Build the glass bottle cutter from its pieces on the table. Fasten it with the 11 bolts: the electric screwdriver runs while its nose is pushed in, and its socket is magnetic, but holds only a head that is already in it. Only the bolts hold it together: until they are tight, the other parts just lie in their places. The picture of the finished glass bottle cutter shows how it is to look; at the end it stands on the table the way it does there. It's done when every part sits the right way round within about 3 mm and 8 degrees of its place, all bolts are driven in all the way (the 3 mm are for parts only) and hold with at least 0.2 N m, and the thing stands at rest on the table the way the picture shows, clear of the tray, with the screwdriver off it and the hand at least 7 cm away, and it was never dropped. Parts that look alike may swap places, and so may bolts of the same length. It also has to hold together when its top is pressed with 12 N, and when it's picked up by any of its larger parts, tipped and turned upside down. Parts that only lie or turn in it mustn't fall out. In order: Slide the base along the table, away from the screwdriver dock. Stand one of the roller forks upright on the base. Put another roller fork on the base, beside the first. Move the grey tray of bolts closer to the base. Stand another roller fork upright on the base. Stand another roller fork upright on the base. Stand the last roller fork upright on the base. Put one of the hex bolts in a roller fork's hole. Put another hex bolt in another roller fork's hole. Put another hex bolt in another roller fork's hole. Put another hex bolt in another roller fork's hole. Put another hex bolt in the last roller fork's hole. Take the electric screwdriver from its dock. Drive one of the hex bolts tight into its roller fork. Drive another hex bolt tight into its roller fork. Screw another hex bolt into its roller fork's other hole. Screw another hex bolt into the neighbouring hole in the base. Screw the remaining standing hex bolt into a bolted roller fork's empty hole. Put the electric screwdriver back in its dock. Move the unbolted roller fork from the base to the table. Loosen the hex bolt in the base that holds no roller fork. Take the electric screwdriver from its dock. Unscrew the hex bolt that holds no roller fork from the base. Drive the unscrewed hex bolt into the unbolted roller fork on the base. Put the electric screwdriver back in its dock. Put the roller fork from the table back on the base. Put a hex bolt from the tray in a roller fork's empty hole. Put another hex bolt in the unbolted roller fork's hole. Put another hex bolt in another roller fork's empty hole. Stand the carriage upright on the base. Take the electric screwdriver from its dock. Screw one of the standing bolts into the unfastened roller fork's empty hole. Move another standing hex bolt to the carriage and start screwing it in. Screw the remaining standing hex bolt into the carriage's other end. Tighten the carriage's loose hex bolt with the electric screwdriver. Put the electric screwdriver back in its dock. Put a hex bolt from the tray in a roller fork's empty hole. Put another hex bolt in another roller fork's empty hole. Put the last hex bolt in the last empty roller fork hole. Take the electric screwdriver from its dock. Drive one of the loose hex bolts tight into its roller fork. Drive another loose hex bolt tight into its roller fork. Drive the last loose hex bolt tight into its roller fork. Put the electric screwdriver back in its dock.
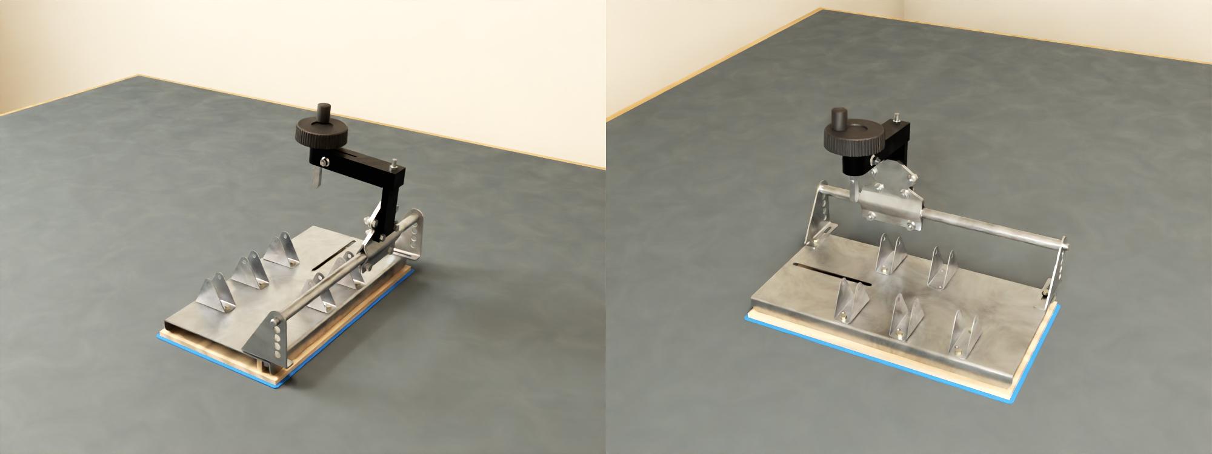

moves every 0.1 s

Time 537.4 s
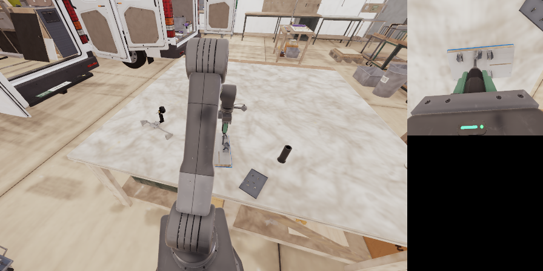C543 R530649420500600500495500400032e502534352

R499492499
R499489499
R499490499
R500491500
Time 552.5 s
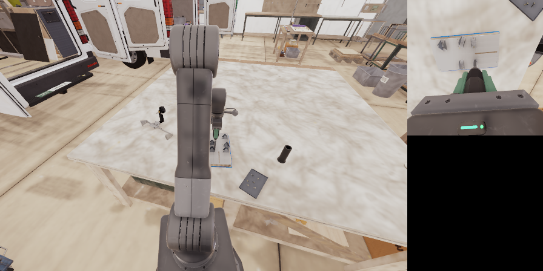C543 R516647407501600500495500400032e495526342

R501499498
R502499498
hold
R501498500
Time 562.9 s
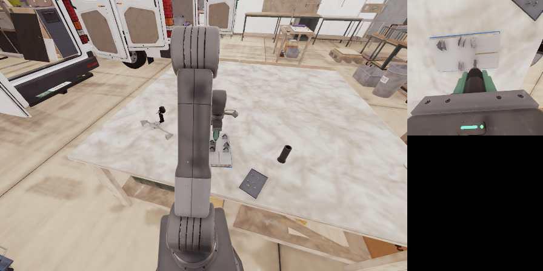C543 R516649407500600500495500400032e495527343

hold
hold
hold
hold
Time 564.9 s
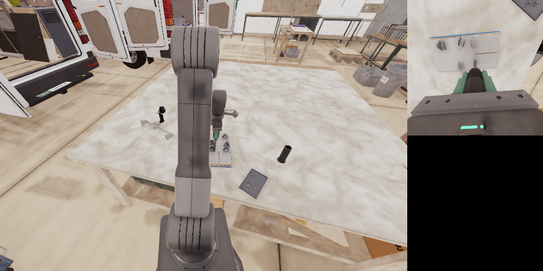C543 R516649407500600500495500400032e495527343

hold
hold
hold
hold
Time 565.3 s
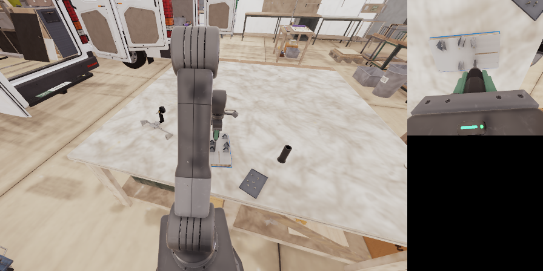C543 R516649407500600500495500400032e495527343

hold
hold
hold
hold
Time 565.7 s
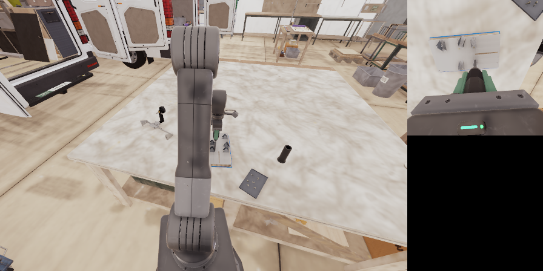C543 R516649407500600500495500400032e495527343

hold
hold
hold
hold
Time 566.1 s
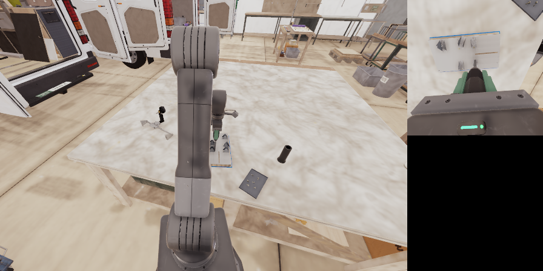C543 R516649407500600500495500400032e495527343

hold
hold
hold
hold
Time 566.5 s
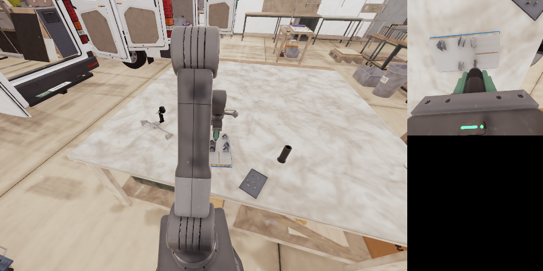C543 R516649407500600500495500400032e495527343

hold
hold
hold
hold
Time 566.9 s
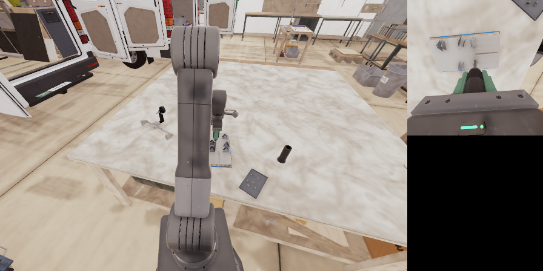C543 R516649407500600500495500400032e495527343

R500500499
R500499499
R500498499
R500497500
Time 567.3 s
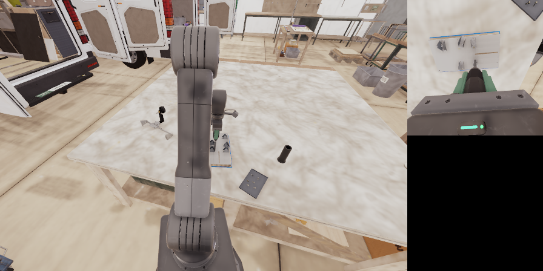C543 R516649407500600500495500400032e495527343

R500495499
R500492499
R499489499
R500489499
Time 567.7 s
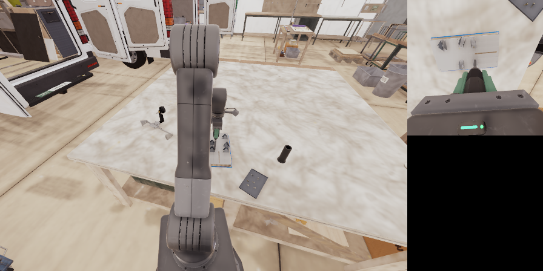C543 R516647407500600500495500400032e495526341

R503490499
R509488498
R518484498
R528480497
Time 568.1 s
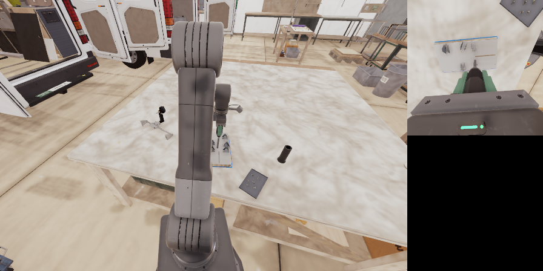C543 R522641406500600500495500400032e497524339

R537477496
R543475494
R546475492
R547476491500500499500
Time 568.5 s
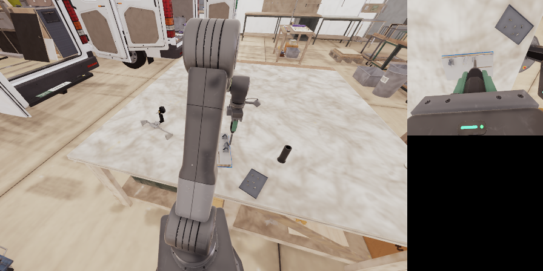C543 R540631404500600500495500400032e503523335

R547478492
R547481493
R548483494
R550484493
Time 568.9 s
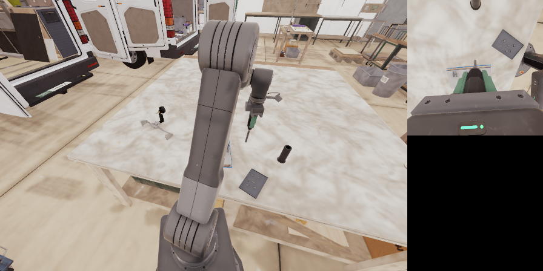C543 R558625401500600500495500400032e511524334

R550484492
R550485491
R549486490500500499500
R549489490
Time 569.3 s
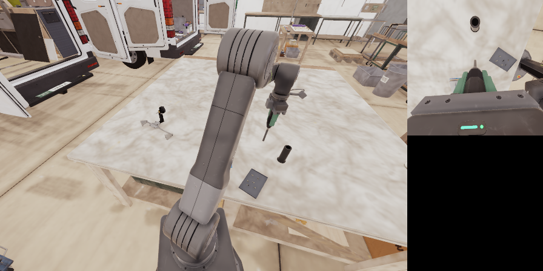C543 R583618397501600500495500400032e521527335

R551493490
R553497491
R551500492
R545501494
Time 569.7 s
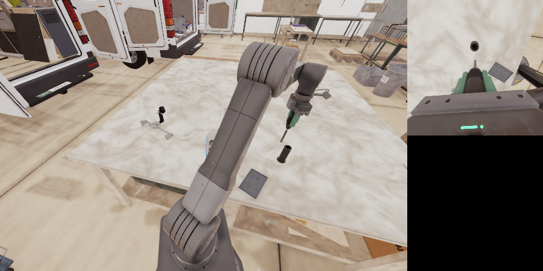C543 R605618394501600499495499400032e533534337

R536503494
R526504495
R514505497
R505503499500500499500
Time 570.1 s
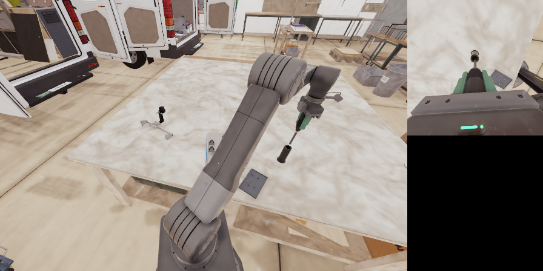C543 R614620393501600499495499400032e541539340

hold
hold
hold
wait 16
R499500499
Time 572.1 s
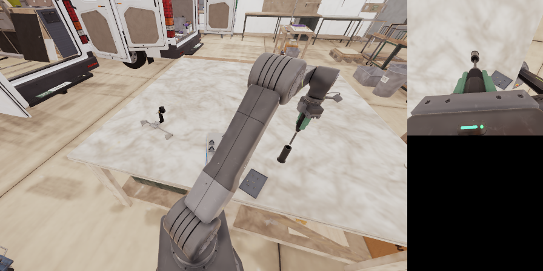C543 R614621393501600499495499400032e541540340

R499502498
R499508499
R500513500
R499520500
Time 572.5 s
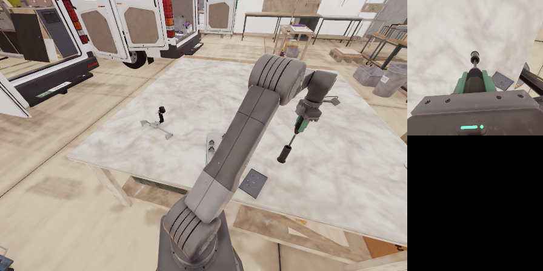C543 R615625393501600499495499400032e542541341

R499523499
R498525498
R498526498
R499527499
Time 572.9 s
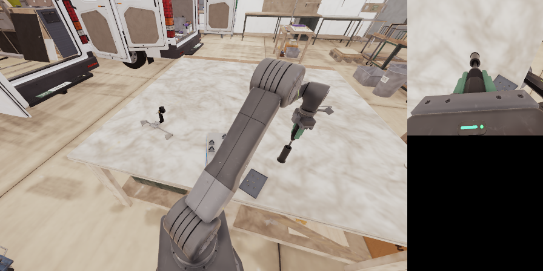C543 R614636393501600499495499400032e544543343

R499529501
R499528501
R499525499
R499519498
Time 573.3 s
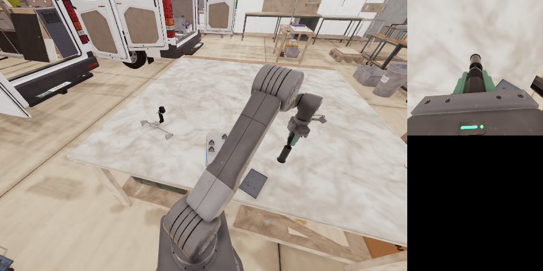C543 R614650393501600499495499400032e546548346

R499512498
R499507498
R499503498
R500501499
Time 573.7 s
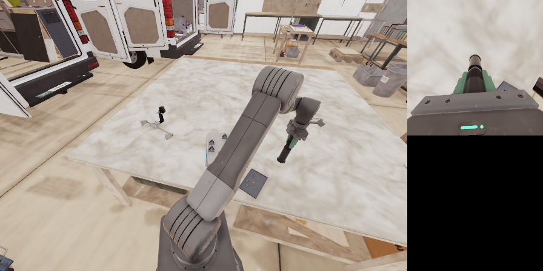C543 R614653393501600499495499400032e547549347

hold
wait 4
R500500500501500499518
hold
hold
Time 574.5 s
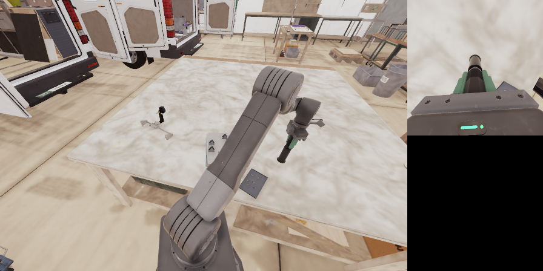C543 R614653393502600500495500400032e547549347

hold
R499499499500500500500
hold
R499497499
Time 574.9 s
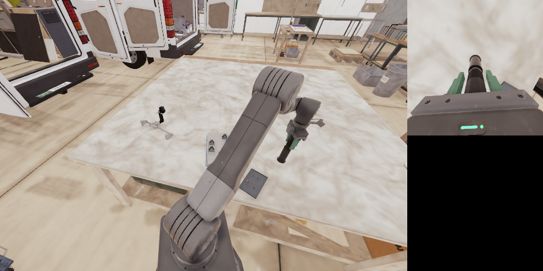C543 R614653393502600500495500400050e547549347

R499491500
R499482500
R499469500
R499460500
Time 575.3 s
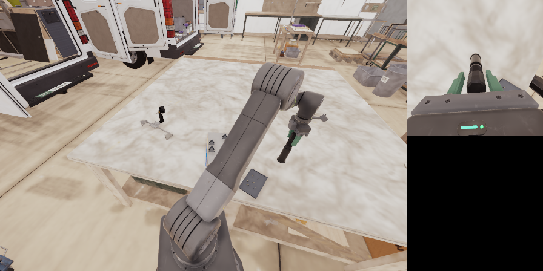C543 R614644393502600500495500400050e546547345

R499457498
R499461497
R499471497
R498482499
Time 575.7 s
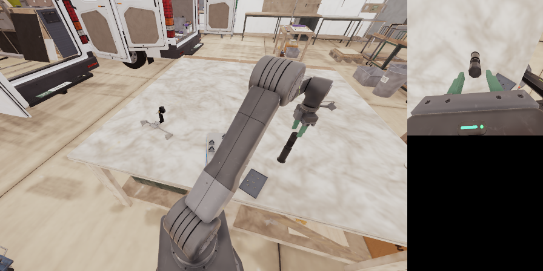C543 R614630393502600500495500400050e542542342

R498492499
hold
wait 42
R498498499
R495496500500501500476
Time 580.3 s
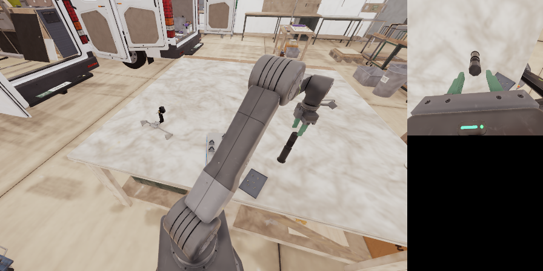C543 R614629393502600500495500400050e542541341

R486496503500502500500
R476497506500503500500
R464502509500505500500
R455508512500507500500
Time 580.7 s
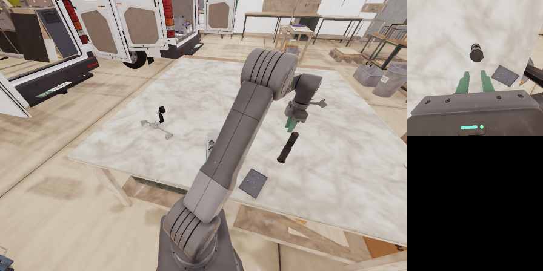C543 R602629397502600499489500401026e536538341

R450513512500508500500
R450517512500508500500
R453518511501507501500
R456519512501507501500
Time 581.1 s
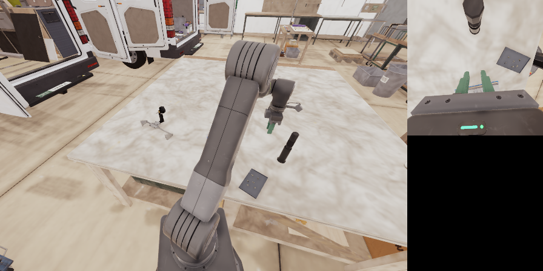C543 R582637402501600500478500402026e527534343

R455519512500508500500
R453521512500508500500
R453524511500507501500
R454527511500507501500
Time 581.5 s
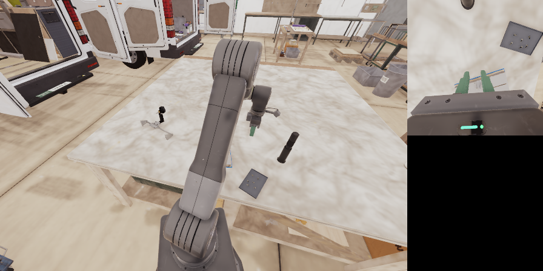C543 R565645407501600500468500405026e519534347

R454529512500508500500
R454528512501508500500
R456529510501507501500
R459529509500507501500
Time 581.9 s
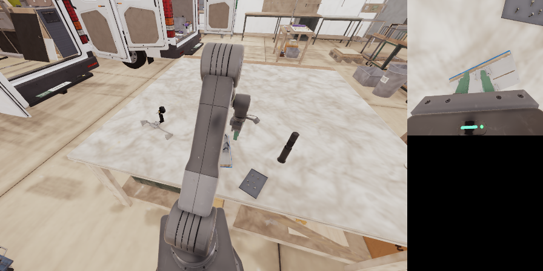C543 R544660413500600500457500410026e511537354

R466527508500506500500
R474522506501505500500
R484516503
R491511500
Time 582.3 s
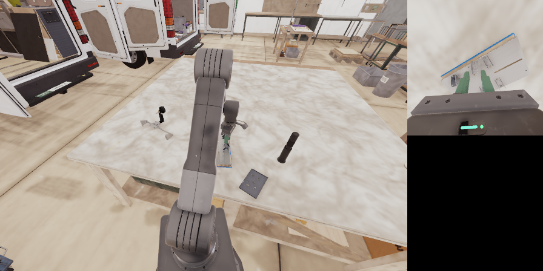C543 R535669416501600500452500413026e506541360

R497505499
R499501499
hold
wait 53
R500501499
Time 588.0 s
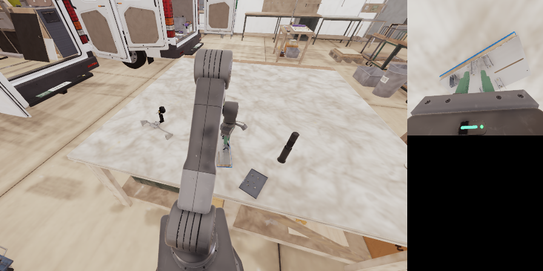C543 R534670416500600500452500412026e506542360

R500503500
R500506500
R501508500
R501510499
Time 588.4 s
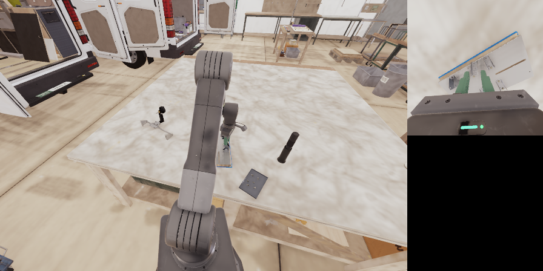C543 R535672416500600500452500412026e507543362

R501511498
R500511498
R499509499
R499506500
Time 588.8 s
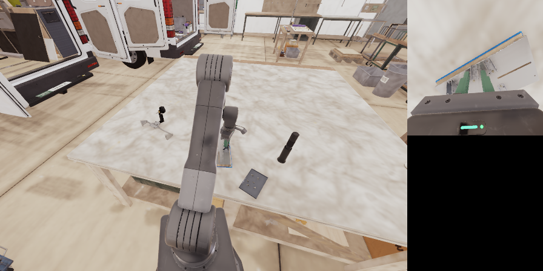C543 R535677416500600500452500412026e507546364

R500504500
hold
hold
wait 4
R499500499500500500474
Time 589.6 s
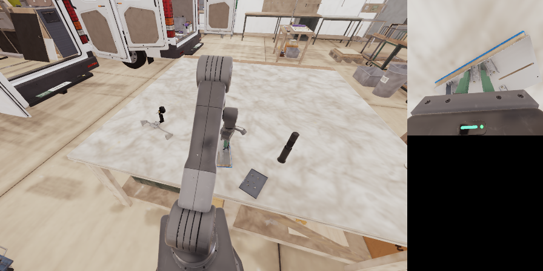C543 R535678416500600500452500412026e507547365

hold
hold
hold
hold
